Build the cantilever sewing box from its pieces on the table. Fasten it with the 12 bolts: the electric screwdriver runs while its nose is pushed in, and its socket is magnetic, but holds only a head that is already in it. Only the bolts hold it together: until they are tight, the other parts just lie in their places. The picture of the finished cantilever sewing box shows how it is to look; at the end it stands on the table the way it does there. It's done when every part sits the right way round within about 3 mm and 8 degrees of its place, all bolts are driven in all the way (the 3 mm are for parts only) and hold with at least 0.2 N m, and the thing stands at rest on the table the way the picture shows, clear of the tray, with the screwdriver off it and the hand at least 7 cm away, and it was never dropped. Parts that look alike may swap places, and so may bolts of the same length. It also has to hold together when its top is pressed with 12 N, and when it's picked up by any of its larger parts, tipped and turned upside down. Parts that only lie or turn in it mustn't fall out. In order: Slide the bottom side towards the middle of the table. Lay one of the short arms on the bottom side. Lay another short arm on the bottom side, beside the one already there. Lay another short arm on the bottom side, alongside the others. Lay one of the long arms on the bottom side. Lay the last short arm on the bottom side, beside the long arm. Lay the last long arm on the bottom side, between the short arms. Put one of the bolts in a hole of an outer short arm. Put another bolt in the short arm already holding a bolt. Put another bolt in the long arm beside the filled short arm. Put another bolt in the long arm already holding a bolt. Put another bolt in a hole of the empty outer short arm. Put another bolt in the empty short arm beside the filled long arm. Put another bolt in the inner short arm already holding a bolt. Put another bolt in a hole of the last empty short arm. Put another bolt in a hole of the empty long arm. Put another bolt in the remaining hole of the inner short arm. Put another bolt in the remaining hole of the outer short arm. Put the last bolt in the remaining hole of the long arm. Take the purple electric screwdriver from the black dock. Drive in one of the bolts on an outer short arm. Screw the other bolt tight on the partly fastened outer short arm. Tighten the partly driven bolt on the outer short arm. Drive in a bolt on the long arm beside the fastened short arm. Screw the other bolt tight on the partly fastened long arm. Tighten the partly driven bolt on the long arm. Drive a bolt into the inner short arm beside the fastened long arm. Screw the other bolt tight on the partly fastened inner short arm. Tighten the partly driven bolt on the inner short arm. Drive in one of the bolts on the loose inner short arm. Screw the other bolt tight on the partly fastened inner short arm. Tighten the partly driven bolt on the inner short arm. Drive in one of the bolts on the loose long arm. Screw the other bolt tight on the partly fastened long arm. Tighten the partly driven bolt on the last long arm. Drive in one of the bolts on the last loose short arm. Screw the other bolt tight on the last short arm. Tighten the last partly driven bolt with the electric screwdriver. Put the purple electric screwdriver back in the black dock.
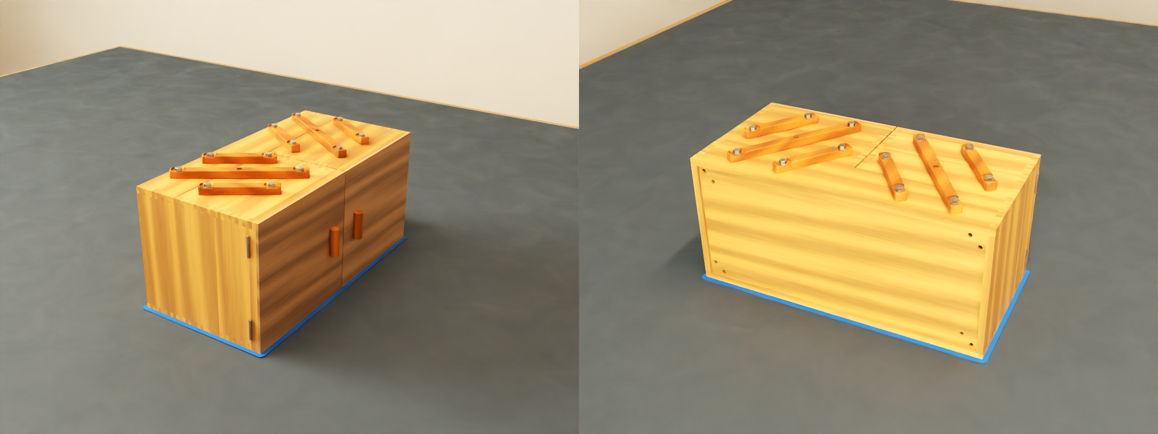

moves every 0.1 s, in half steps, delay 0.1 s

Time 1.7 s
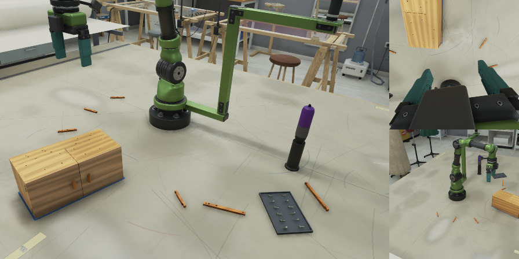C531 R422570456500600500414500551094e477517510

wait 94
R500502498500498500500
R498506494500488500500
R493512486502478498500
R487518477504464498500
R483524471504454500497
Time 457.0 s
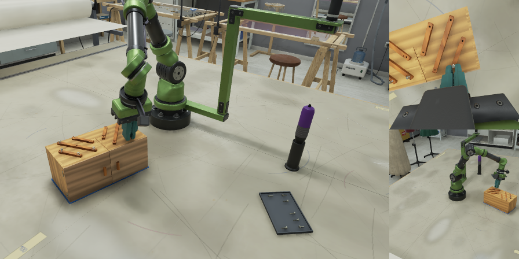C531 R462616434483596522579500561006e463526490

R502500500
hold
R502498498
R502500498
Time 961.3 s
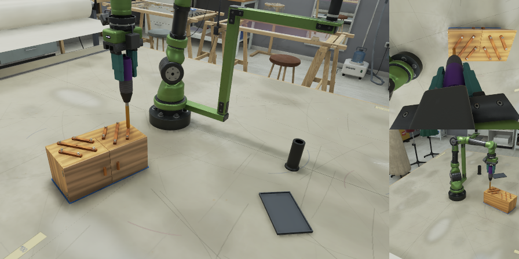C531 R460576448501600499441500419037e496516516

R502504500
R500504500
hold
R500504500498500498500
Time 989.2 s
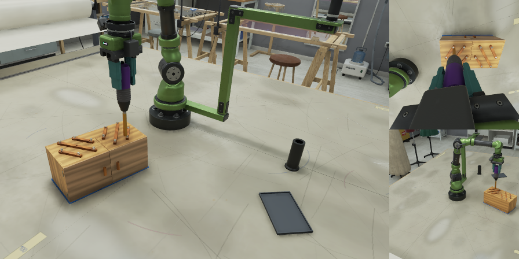C531 R461577436500600500441501420037e479516511

R494498498496500502500
hold
hold
hold
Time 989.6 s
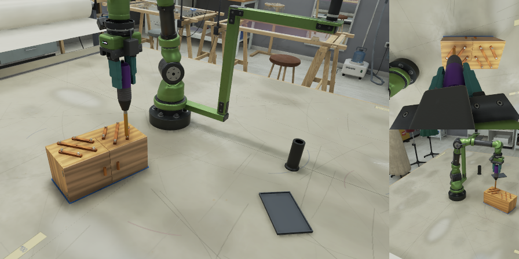C531 R461577436501600499441500419037e479516511

hold
hold
hold
R502502498498500500500
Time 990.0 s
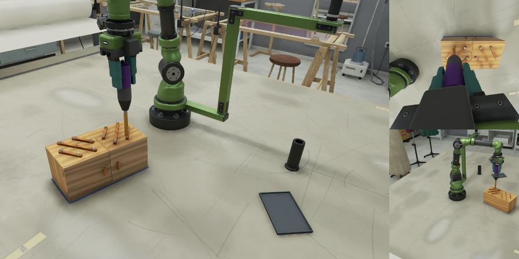C531 R461577436501600499441500419037e479516511

R506502498
R506500498
R504496498
R502490498
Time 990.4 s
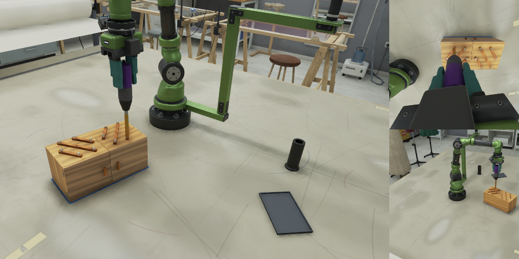C531 R462577435501600498441499419037e480516512

R502484498
R502484498
R506488496
R510492494
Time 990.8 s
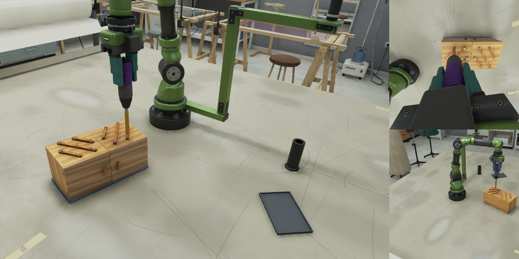C531 R462574435501600498441499419037e479516511

R510494494
R508496496
hold
hold
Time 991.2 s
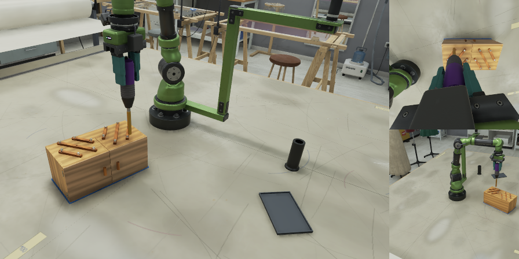C531 R464573434501600498441499419037e478517511

hold
R500498500
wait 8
R498498502
R494500504
R492502506
R492502506
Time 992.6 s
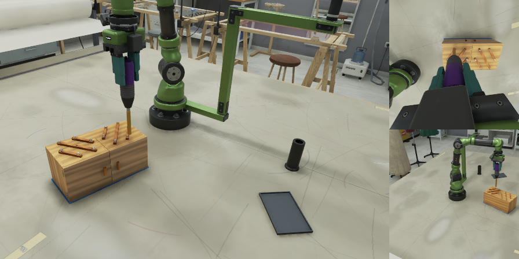C531 R463574434501600498441499419037e479517511

R492502504
R496506502
R498508502
R498506500
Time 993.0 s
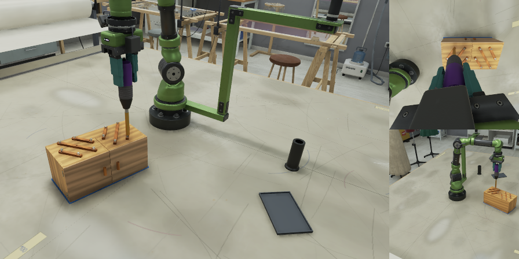C531 R462575435501600498441499419037e480516512

R498502500
R500500500
R500500500
R500502500
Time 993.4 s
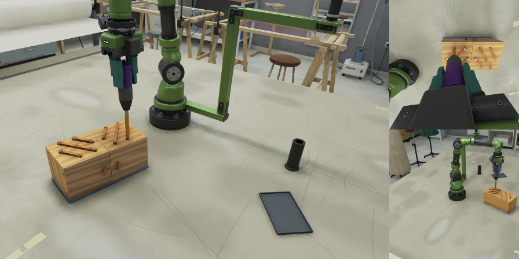C531 R462576435501600498441499419037e480516512

R500502500
R500504500
R500508500
R502508500
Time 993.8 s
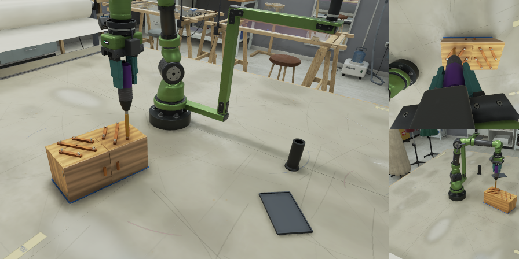C531 R462577435501600498441499419037e479516511

R500508500
R500510502
R500510500
hold
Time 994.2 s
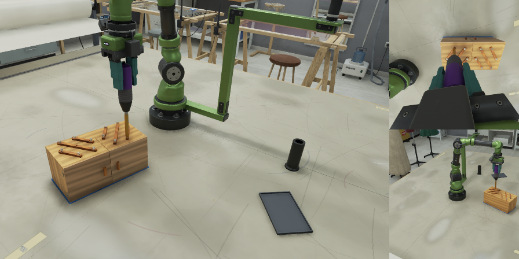C531 R462577435501600498441499419037e479516511

R502508500
hold
R502508500
hold
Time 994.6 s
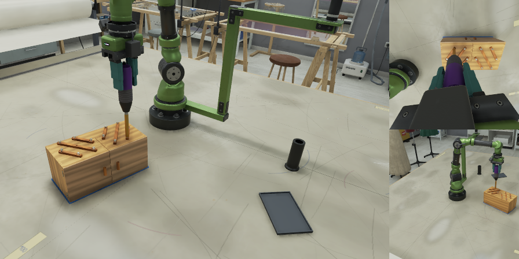C531 R462578435501600498441499419037e480516512

R502506500500500498500
R500508500
hold
hold
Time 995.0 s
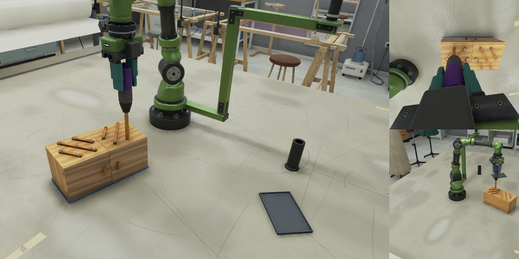C531 R462578435501600499441499419037e479516511

R502508500
R502510500
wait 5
R502512500
hold
hold
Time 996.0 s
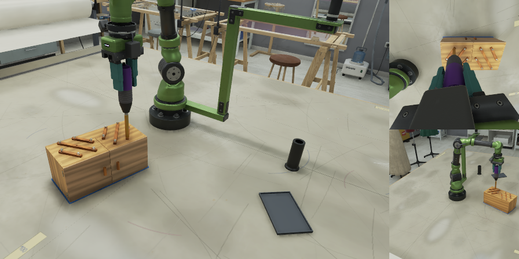C531 R462578435501600499441499419037e479516511

R502514500
hold
hold
hold
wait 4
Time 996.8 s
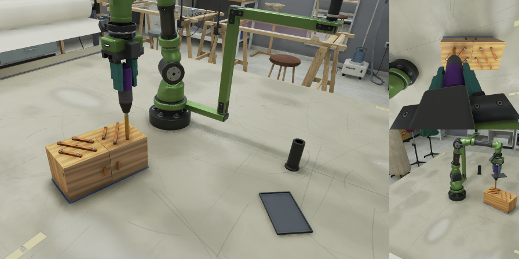C531 R462578435500600499441499419037e479516511

hold
hold
hold
hold
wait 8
